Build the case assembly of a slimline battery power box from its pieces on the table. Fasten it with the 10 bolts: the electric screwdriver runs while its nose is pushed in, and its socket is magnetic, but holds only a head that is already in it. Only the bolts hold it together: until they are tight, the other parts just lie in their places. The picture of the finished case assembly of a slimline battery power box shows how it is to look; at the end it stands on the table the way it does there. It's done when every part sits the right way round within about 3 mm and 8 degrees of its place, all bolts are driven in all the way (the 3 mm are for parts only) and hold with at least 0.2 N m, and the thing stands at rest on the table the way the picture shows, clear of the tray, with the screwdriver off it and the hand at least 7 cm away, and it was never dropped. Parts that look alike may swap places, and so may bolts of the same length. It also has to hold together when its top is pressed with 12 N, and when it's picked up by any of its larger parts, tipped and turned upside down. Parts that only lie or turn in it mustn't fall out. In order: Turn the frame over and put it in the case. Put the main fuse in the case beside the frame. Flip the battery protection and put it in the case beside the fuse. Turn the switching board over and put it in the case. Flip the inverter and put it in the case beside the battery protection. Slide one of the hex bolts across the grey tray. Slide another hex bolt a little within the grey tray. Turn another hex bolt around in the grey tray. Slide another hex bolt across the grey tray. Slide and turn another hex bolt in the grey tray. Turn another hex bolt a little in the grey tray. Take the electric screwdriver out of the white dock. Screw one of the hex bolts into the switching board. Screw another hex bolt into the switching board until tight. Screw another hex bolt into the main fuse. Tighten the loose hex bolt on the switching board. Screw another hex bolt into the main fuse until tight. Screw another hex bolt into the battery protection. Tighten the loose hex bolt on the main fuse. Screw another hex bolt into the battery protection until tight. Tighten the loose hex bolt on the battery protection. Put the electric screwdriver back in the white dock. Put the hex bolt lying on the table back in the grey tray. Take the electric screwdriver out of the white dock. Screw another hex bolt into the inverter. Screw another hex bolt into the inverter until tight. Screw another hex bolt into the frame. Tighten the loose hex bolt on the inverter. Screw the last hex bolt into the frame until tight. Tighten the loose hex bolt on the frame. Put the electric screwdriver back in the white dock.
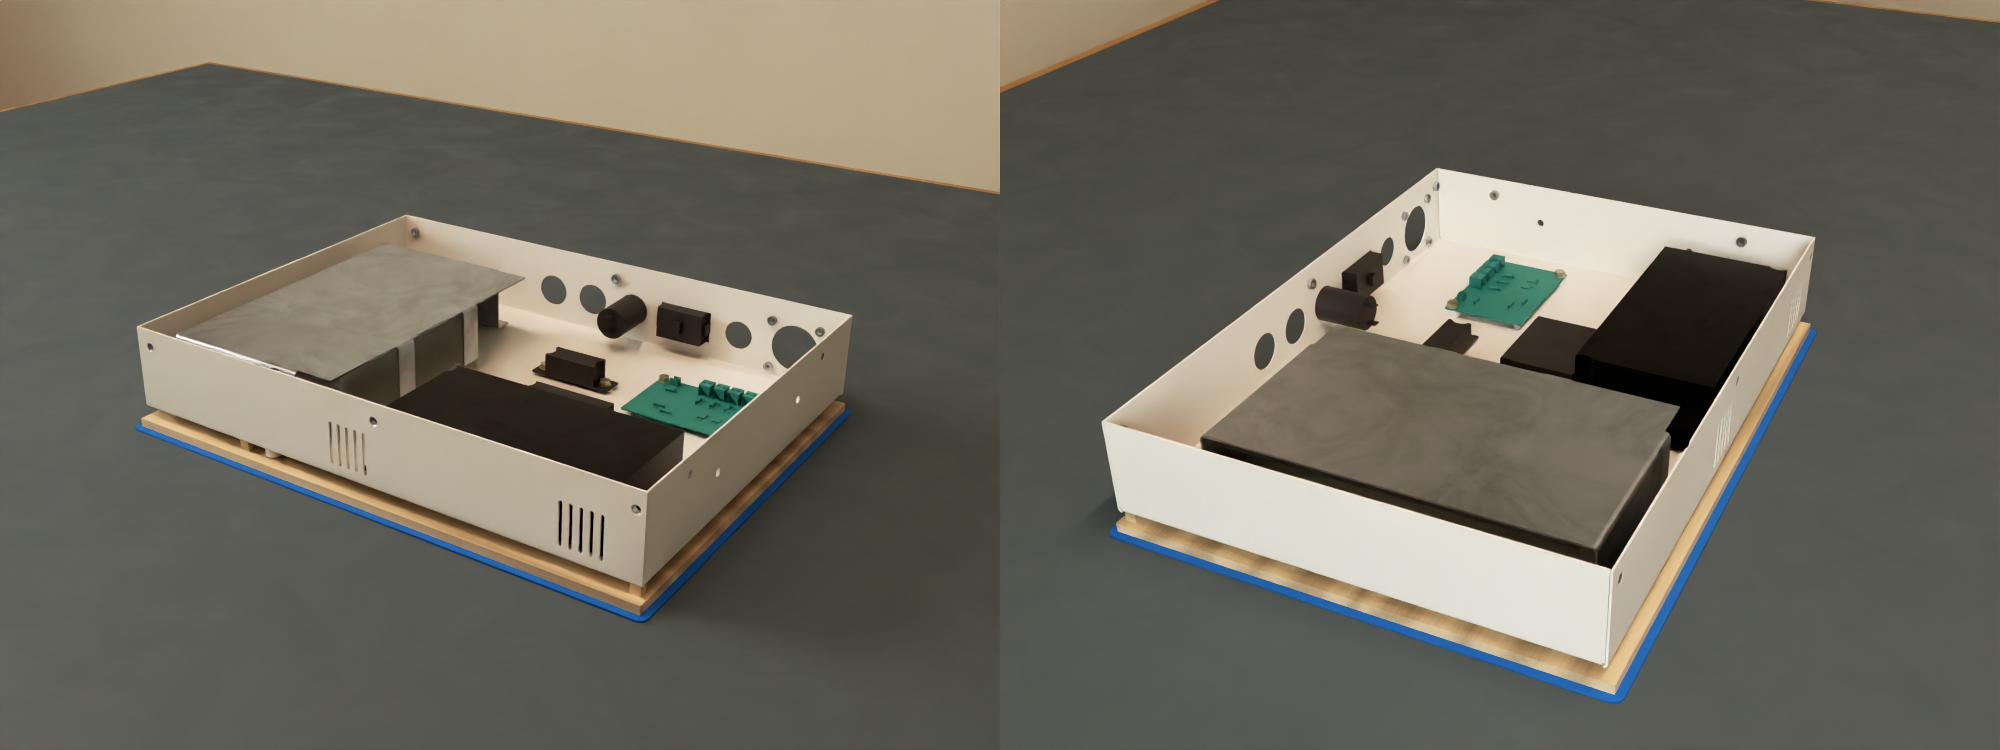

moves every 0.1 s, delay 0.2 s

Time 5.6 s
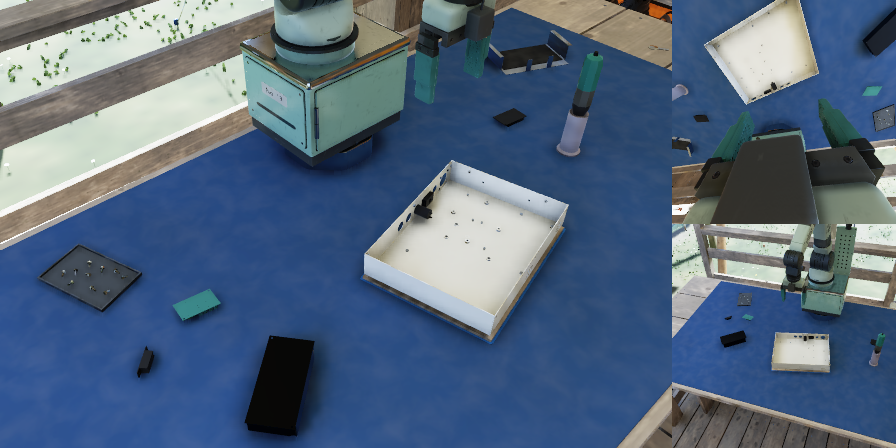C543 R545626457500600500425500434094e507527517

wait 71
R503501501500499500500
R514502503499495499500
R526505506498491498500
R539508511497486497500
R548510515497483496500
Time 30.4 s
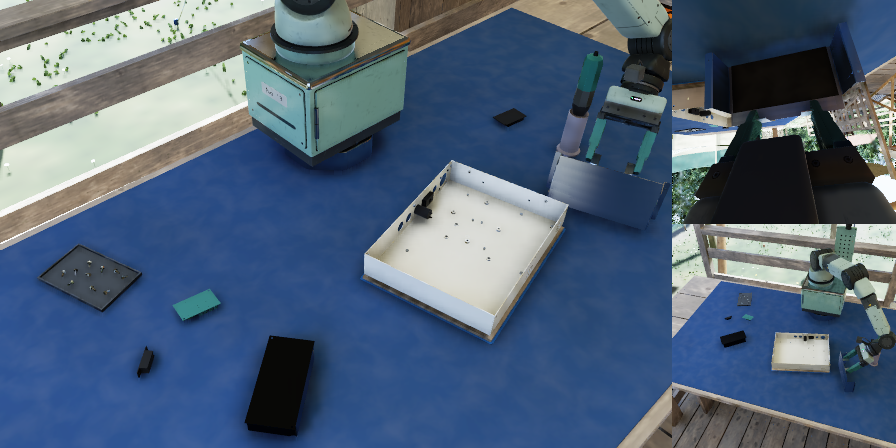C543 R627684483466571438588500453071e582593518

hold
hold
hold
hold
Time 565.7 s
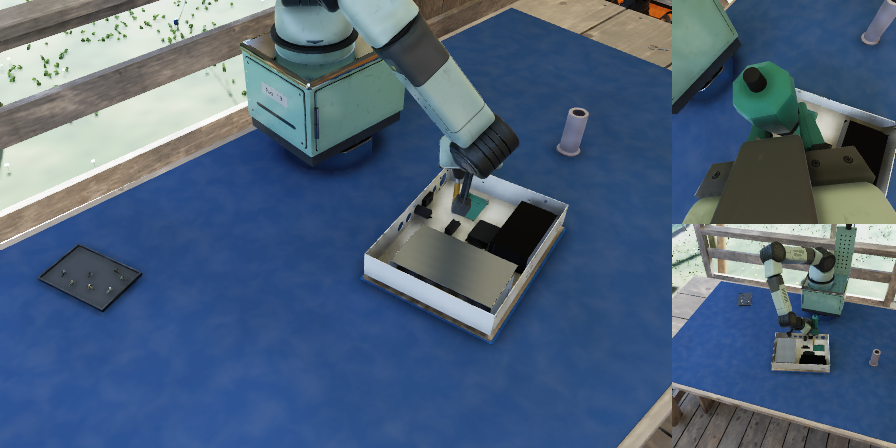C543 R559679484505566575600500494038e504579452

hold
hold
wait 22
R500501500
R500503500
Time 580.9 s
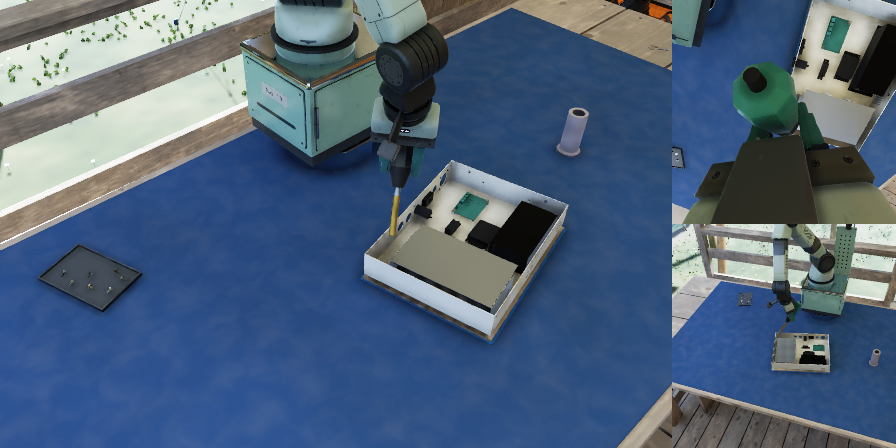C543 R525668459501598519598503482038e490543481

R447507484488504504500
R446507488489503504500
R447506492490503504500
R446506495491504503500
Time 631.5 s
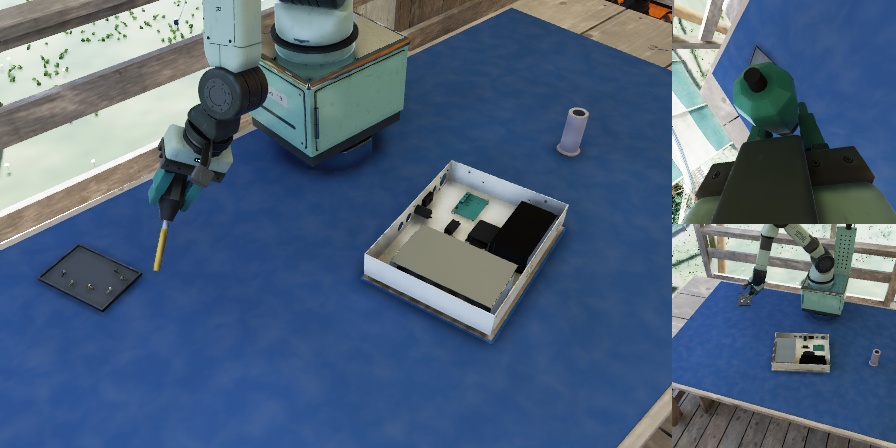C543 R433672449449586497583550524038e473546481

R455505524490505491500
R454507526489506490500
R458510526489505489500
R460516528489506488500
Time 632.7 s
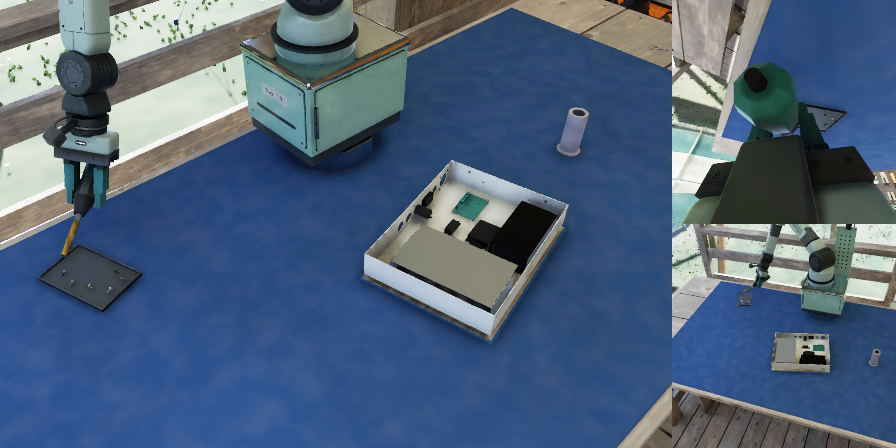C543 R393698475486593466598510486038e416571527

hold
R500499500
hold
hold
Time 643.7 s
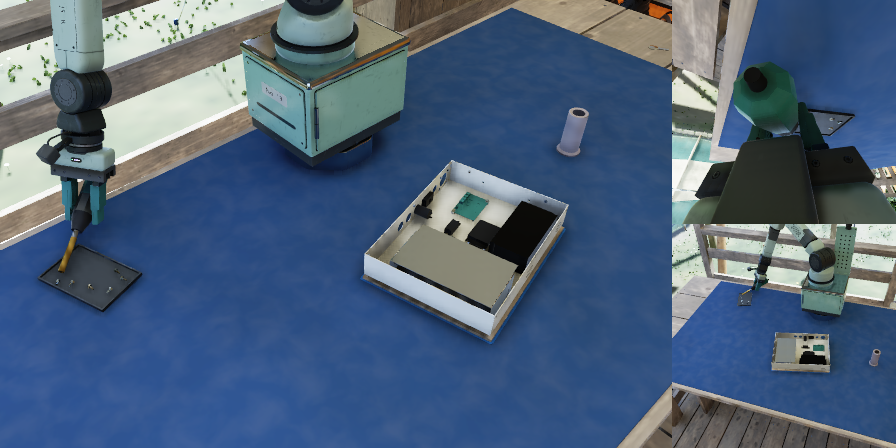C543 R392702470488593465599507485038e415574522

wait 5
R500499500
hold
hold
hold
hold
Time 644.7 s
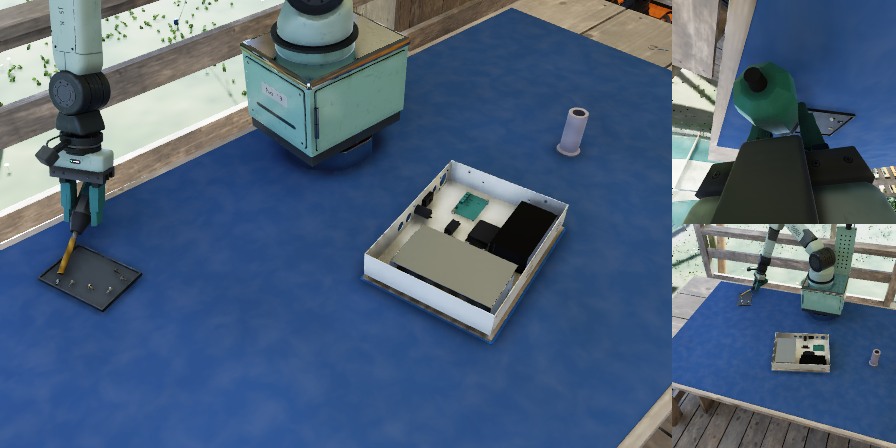C543 R392702470488593465599507485038e415574522

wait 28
R500500499
R500502497
R499503495
R499502496
R499500497
R499500497
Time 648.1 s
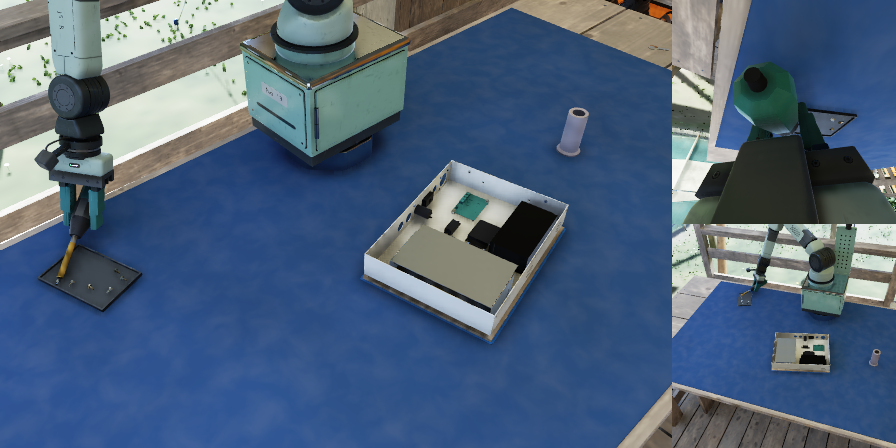C543 R391703468488593465599507485038e414575521

R500500497
hold
R500499500
R501499502
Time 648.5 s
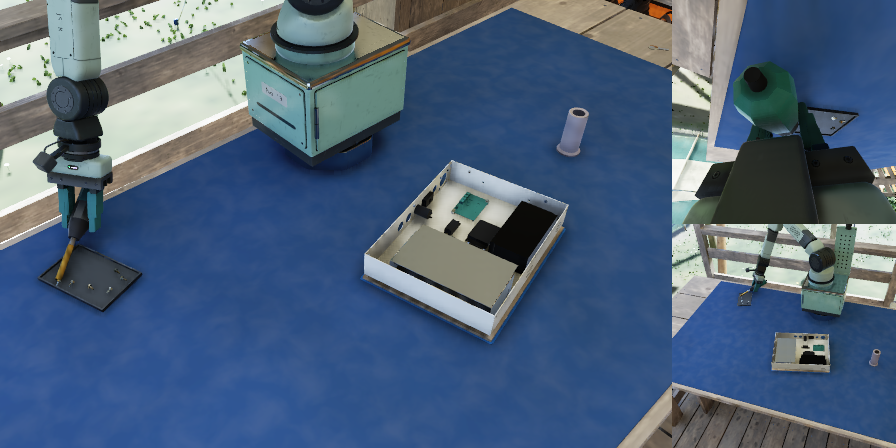C543 R391703467488593465599507485038e414575520

R502498505
R502495509
R502494508
R501496505
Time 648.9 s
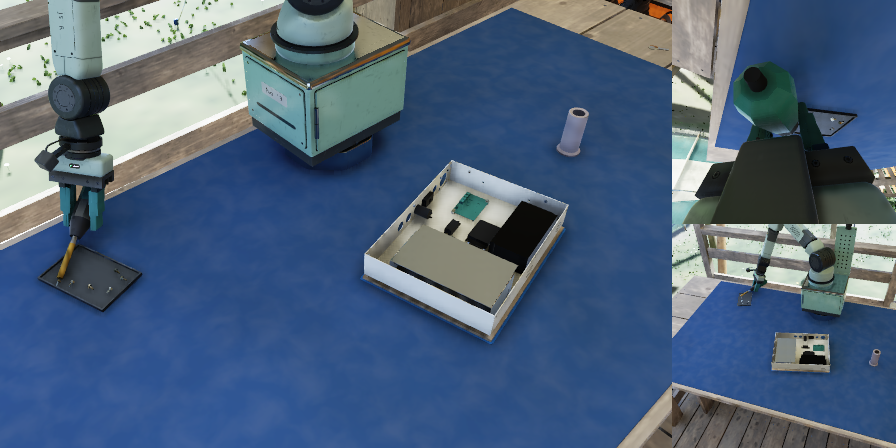C543 R392702469488593465599507485038e414574522

hold
hold
hold
hold
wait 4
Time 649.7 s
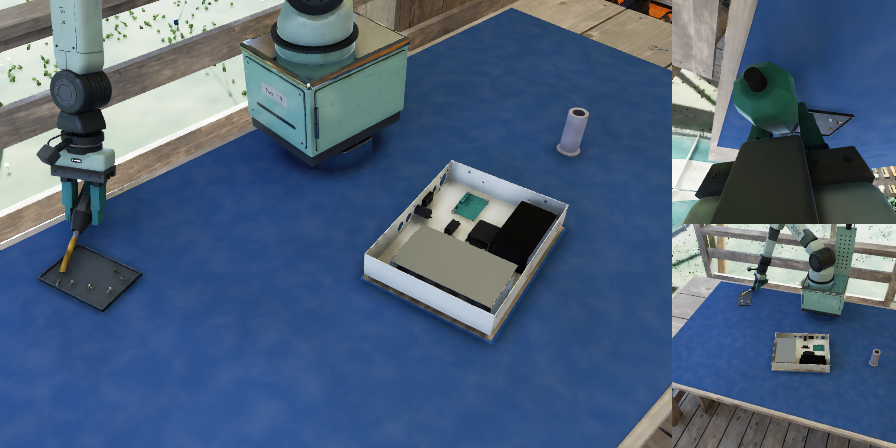C543 R392702470488593465599507485038e414574523

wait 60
R502494500500502501500
R506489499500505501500
R513487497501509502500
R520489494501512502500
R525493493501513503500
R526498494501513503500
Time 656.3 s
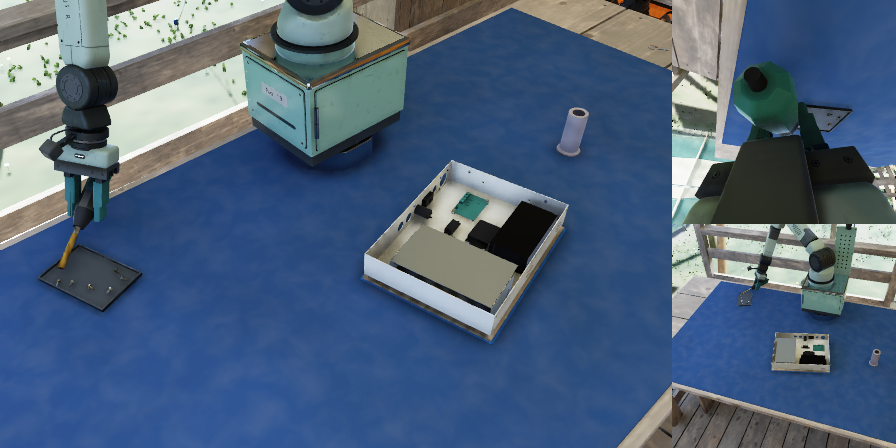C543 R396698469483593467597510476038e416570524

R520504494501511502500
R514508495501509501500e492515497
R508510497500506501500
R504510499500503500500
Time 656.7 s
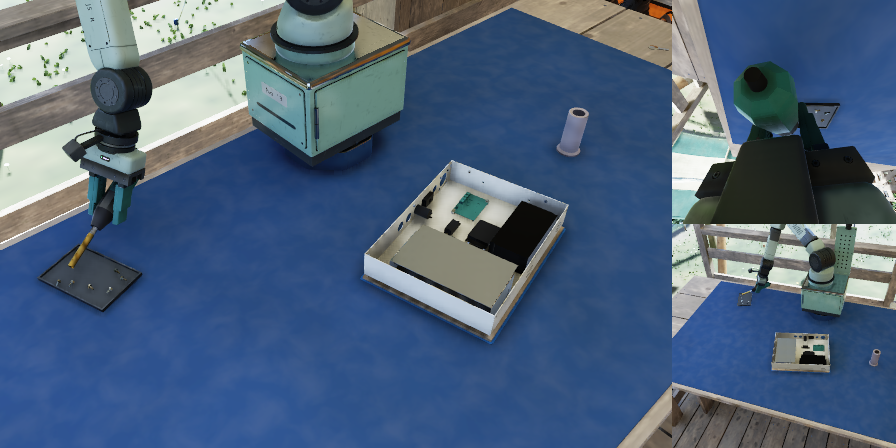C543 R405698466474592472590513459038e414574523

R502506499500501500500
hold
R500499500
hold
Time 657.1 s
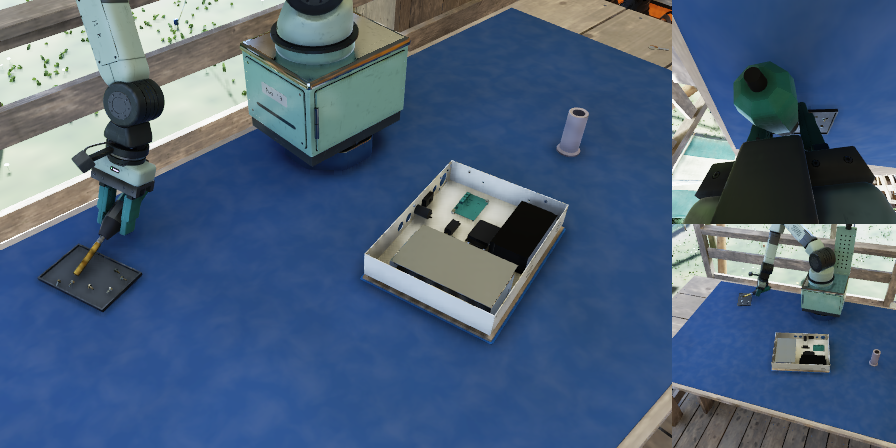C543 R407702466472592473588514455038e412578523

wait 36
R499501499
R498503497
R498503496
R498501496
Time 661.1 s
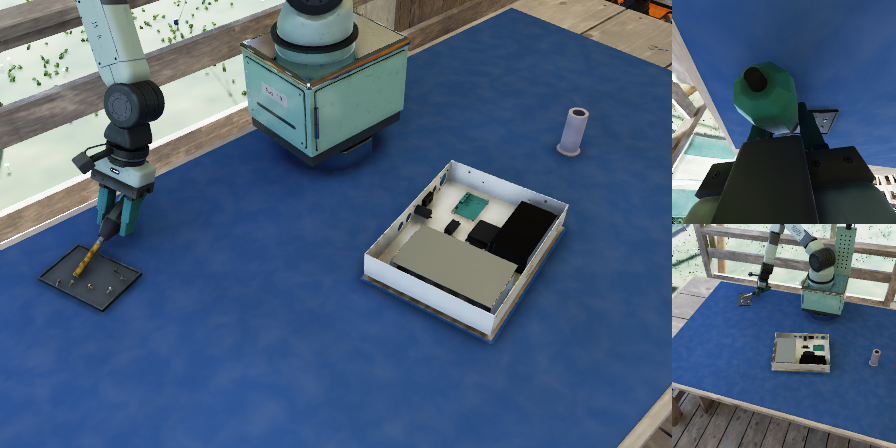C543 R406703465472592473589514456038e412579523

R497500494
R496499491
R497499492
R498499496
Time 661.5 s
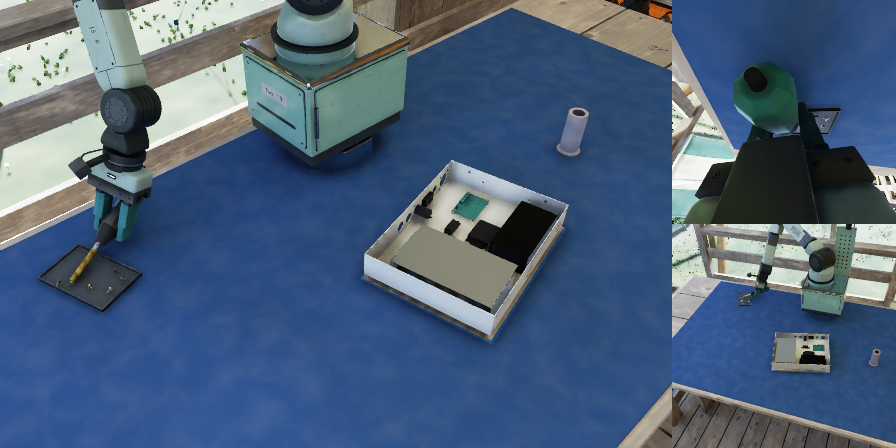C543 R405703462472592473589514456038e412579520

hold
hold
R500499501
R501498503
R503496506
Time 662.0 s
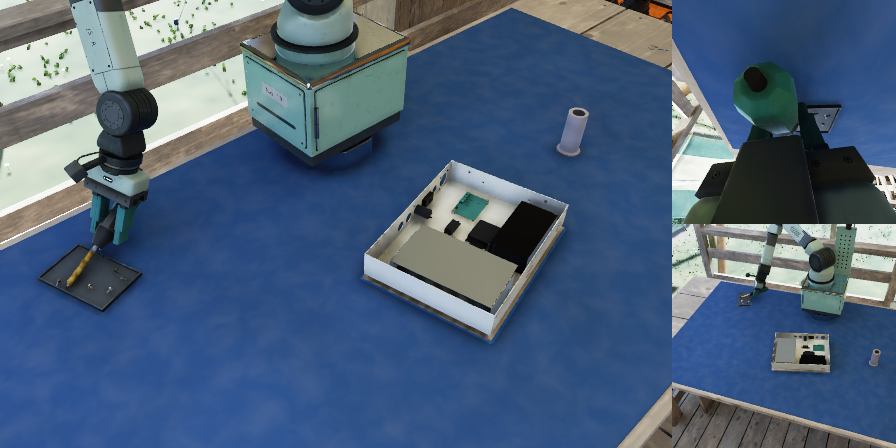C543 R405703461472592473589514456038e412579519

R505494508
R504495506
hold
hold
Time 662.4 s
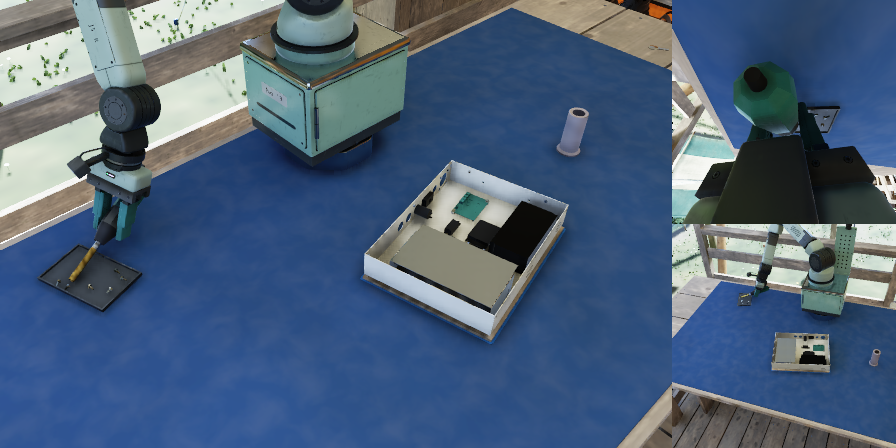C543 R406702464472592473588514456038e413578521

hold
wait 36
R502500498499504497500
R504500495497508494500
R506500493495509493500
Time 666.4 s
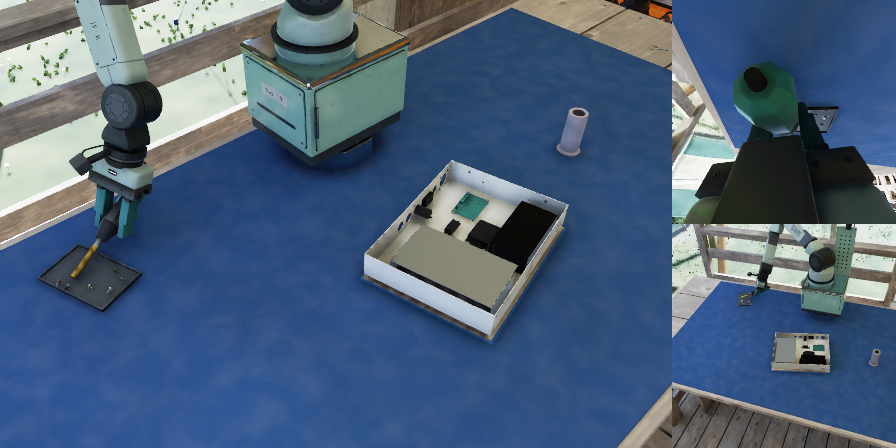C543 R406702464473592473588512454038e413578521

R505500494495509493500
R503501495497507495500
R500502496
R499501497
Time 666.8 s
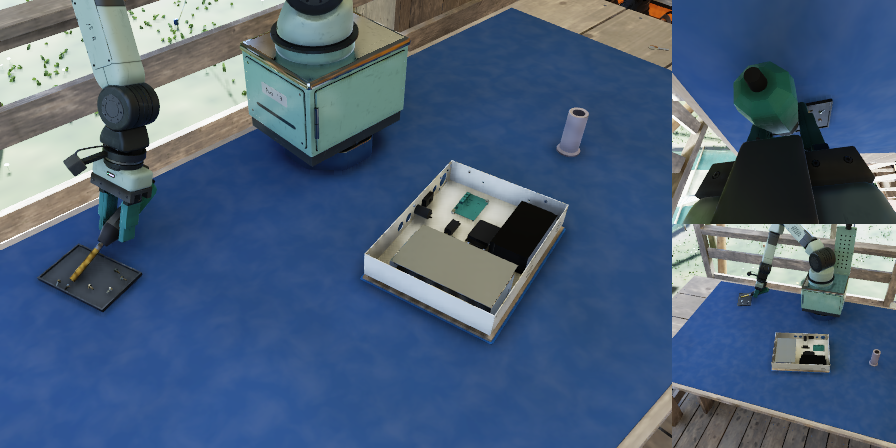C543 R408702461478593471582501443038e411580523

R498500498
R498500498
R498500498
R499500498
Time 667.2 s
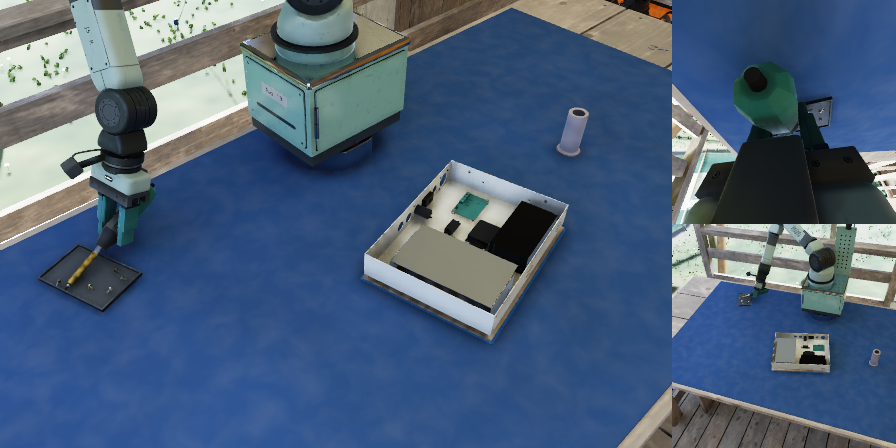C543 R407703460478593470582501442038e411581522

hold
R500499501
R502499503
R504497505
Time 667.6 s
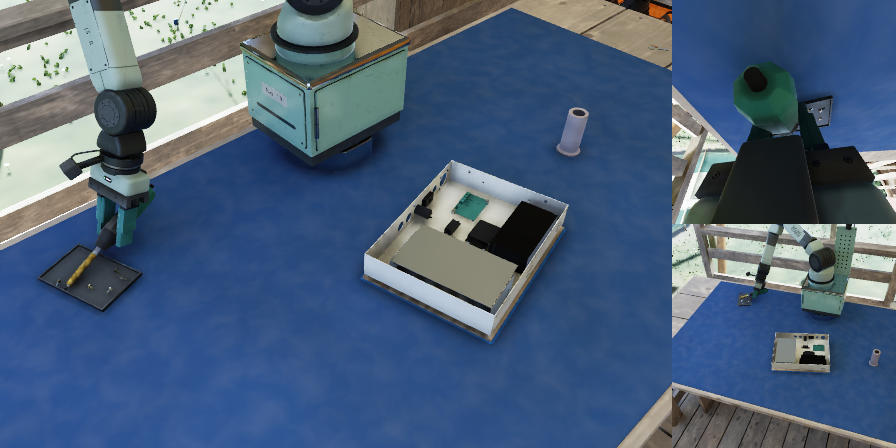C543 R407703460478593470582501442038e411581522

R506495508
R504495507
R502497503
hold
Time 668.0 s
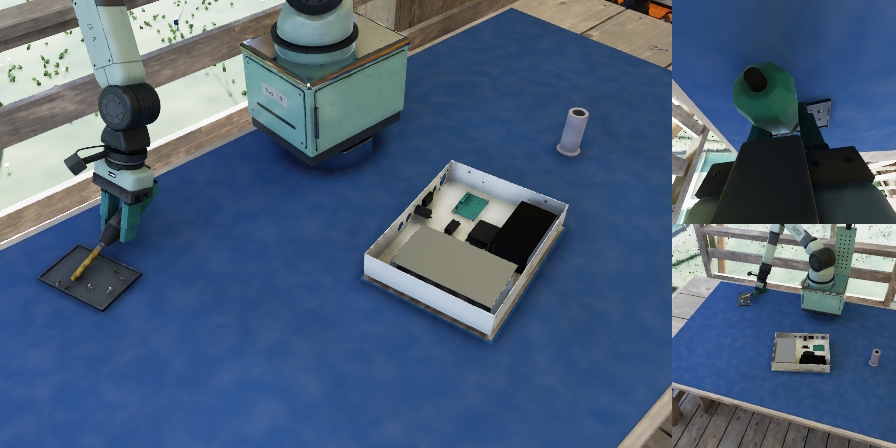C543 R409702462478593471582501442038e412580524

hold
R500499500
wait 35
R500499499502500502500
R500500497504500505500
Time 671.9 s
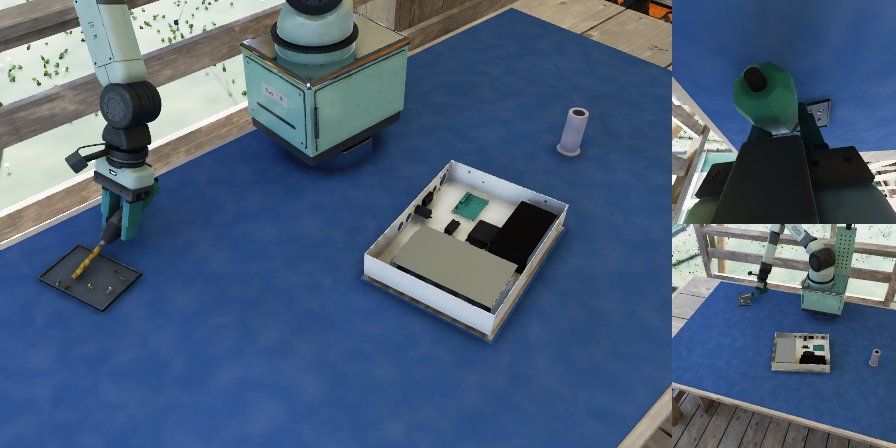C543 R409702462478593471582501442038e412579524

R501500496505500507500
R501500496506500508500
R500500496505500506500e502503484
R499501497503500503500
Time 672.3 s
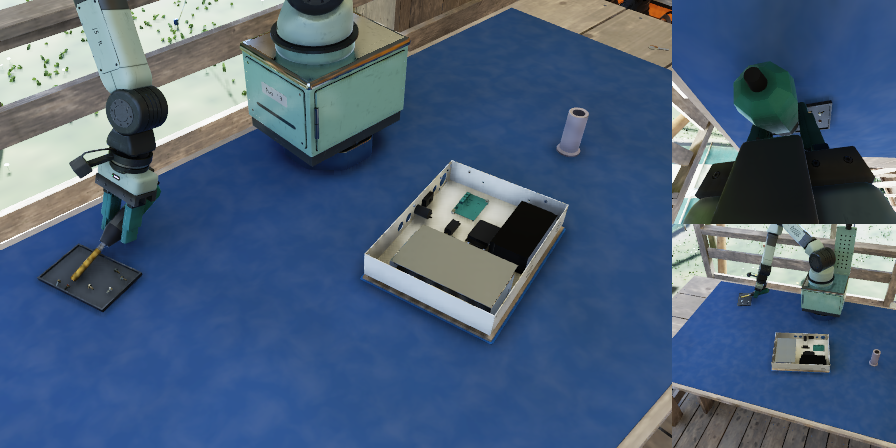C543 R409702461470592477581512443038e413579517

R499502498
R499501497
R498500497
R498500497
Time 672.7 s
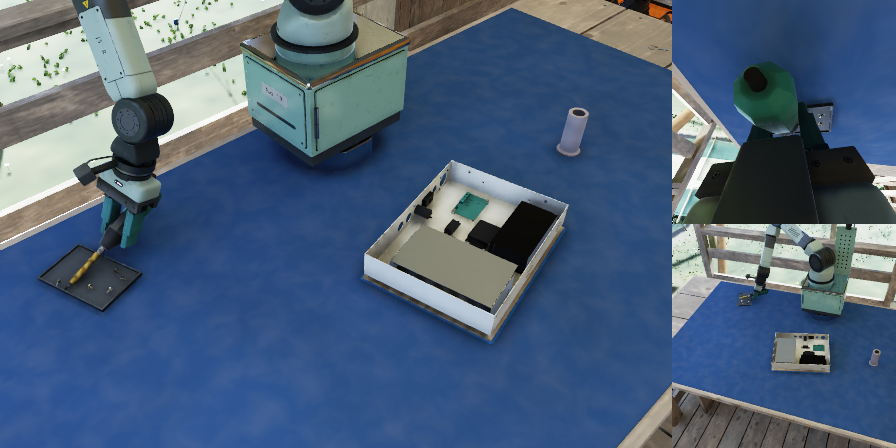C543 R409703460467592479581516443038e413581515

hold
hold
R500499500
R501499502
R503497505
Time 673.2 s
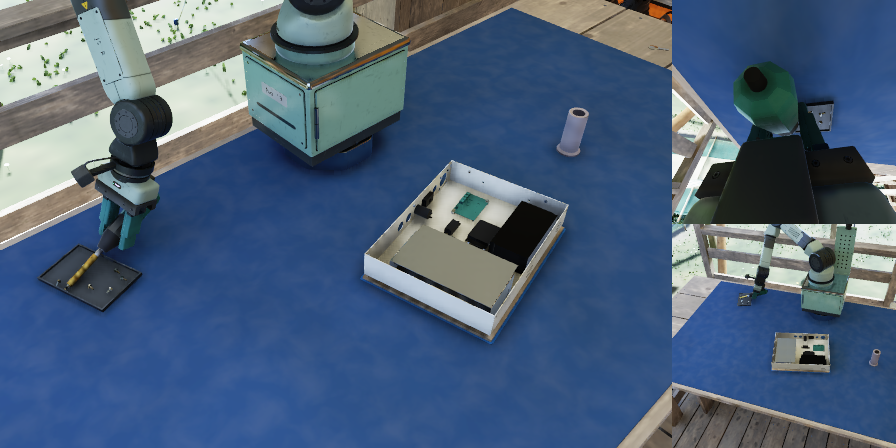C543 R408703459467592479580516443038e413581514

R506495508
R506495506
hold
hold
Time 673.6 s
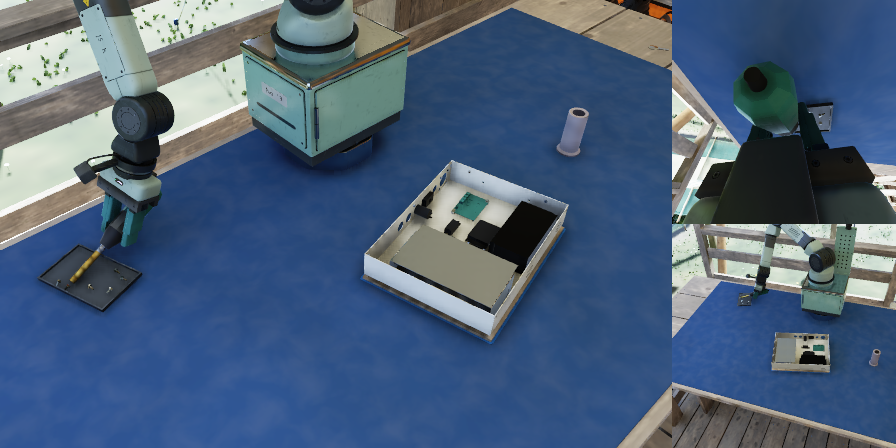C543 R410702461467592479581516443038e413579515

hold
R500499501
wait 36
R500499499497501497500
R500500498494503493500
R499500498492505490500
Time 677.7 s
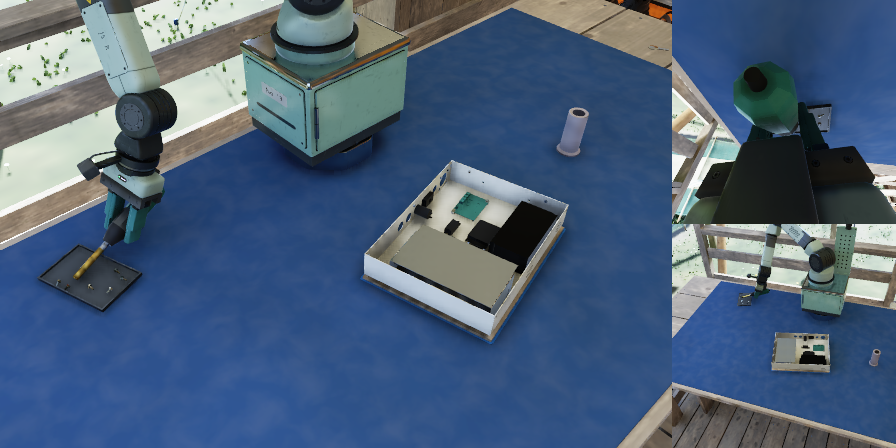C543 R410702462468592479581515443038e413580517

R499500497492505490500
R499500497494503493500
R499501498
R498501498
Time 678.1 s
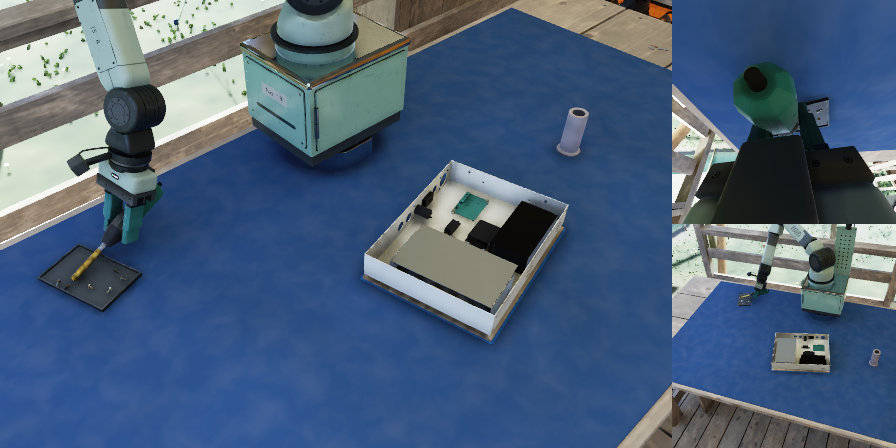C543 R410702460478593470578498437038e411581524

R498501498
R498501497
R498500497
R499499498
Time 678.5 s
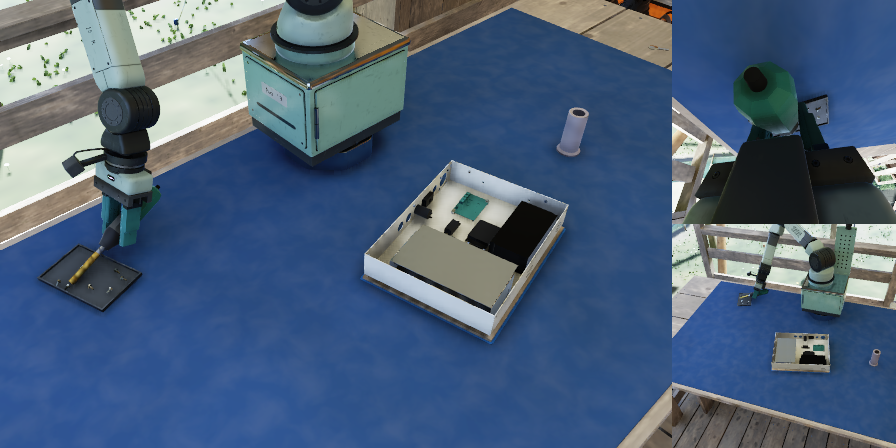C543 R409703459479593469577496437038e410582524

hold
R500499501
R501499502
R503497505
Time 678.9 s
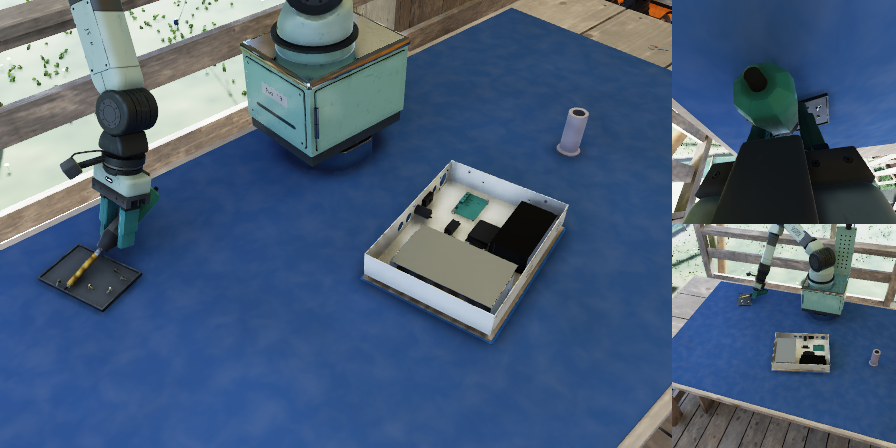C543 R409703459479593469577496437038e411582523

R506494508
R505494507
hold
hold
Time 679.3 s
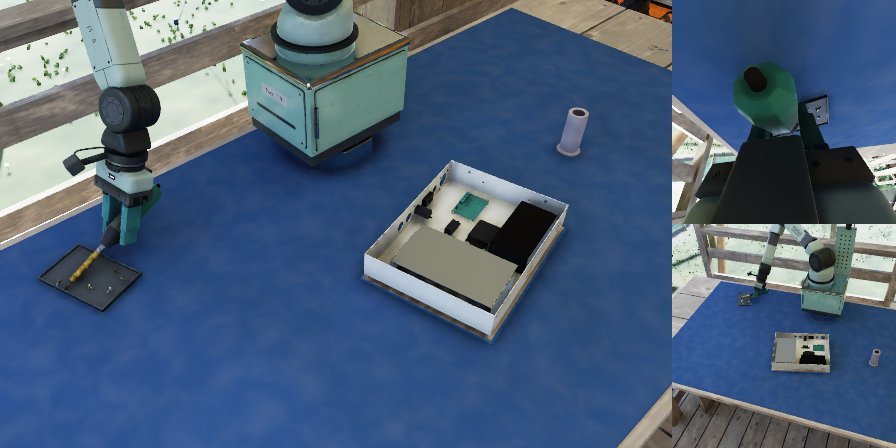C543 R410702461479593469577496437038e411581525

hold
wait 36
R500499500503499502500
R499500499505498506500
R498500498507497509500e503500482
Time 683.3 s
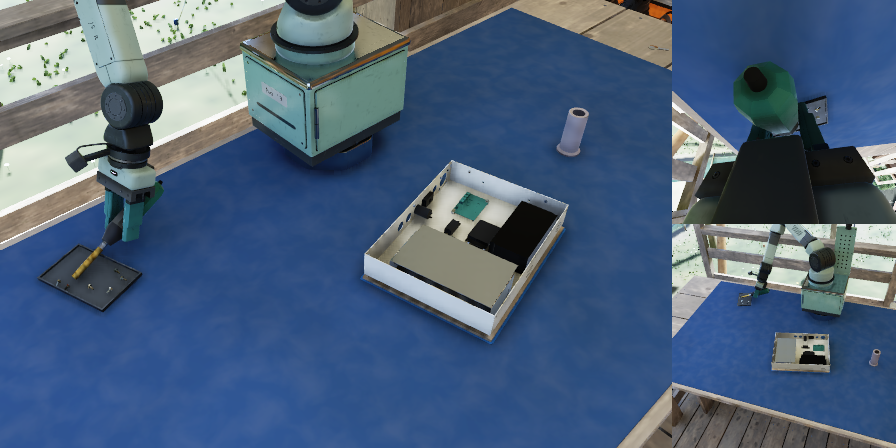C543 R410702461478593470578498437038e411580524

R499500499507496509500
R499499499507496509500
R498499499507496508500
R498500498505498506500
